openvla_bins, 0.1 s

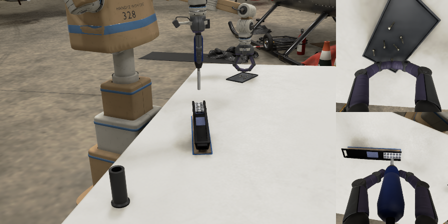R 108 -191 1322, 5 93 36, 4 -36 93, 26, tips 0 -22 146, 0 21 146. L 391 -204 1924, 6 93 37, -99 0 15, 0, tips 0 7 129, 0 -6 130. Base. Camera 558, -6 -93 -37

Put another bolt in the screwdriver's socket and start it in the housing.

128 128 128 128 128 128 22 128 128 128 128 128 128 127 129 127 126 128 129 0 128 128 128 128 128 128 128 128 128
